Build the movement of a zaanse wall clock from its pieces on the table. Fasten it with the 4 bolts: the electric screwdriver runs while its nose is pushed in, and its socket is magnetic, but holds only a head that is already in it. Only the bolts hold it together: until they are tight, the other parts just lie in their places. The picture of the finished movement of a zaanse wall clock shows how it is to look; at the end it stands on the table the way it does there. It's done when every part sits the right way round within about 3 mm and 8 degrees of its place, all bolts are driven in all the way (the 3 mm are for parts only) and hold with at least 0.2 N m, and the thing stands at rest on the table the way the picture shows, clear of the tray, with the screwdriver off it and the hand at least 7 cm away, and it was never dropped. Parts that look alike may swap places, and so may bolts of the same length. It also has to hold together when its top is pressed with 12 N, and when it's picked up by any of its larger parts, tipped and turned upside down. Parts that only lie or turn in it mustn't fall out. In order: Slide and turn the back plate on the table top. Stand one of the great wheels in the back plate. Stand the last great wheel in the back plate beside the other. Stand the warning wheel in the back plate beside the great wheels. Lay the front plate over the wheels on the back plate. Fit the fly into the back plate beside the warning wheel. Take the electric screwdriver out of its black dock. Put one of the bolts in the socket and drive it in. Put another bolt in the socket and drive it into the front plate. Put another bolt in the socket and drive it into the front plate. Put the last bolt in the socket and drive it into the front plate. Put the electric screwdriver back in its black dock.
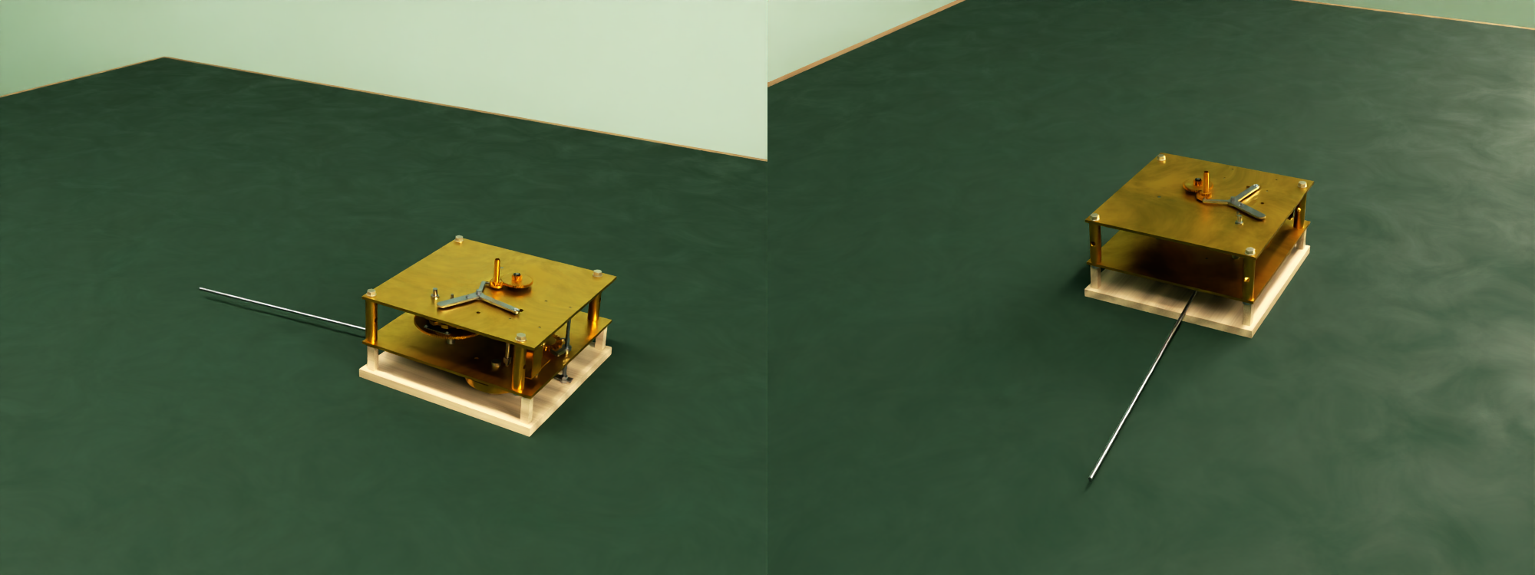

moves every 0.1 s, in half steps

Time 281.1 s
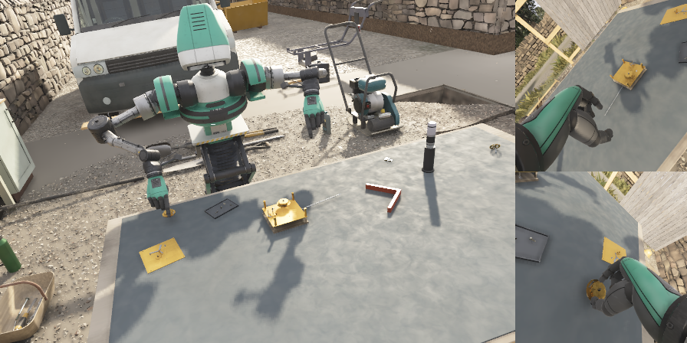C528 R386686542501600498527498404019t515524624i515571625m506545563r490543556l478542551e313624618 L531641581500600500508500600029t515484624i515423625m506457574r490460566l479461559e556614684

R500468500
R500480500
R500490500
hold
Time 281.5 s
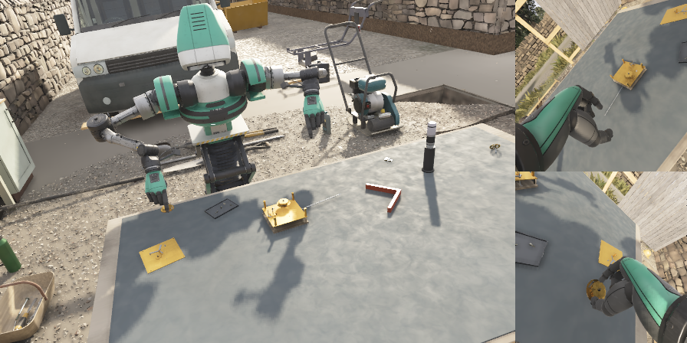C528 R386681542501600498526498404019t515524624i515571625m506545563r490543556l478542551e312622619 L531642581500600500508500600029t515484624i515423625m506457574r490460566l479461559e556614684

hold
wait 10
Rt502516496
hold
hold
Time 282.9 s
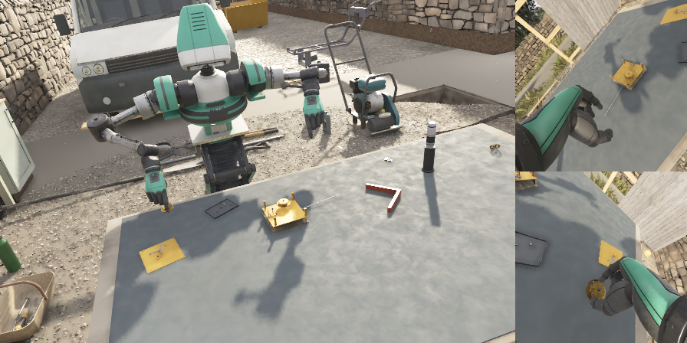C528 R386681542501600498527498404019t516524624i515571625m506545563r490543556l478542551e312623619 L531642581500600500508500600029t515484624i515423625m506457574r490460566l479461559e556614684

Rt501516496
hold
Rt500516496
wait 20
B500501500
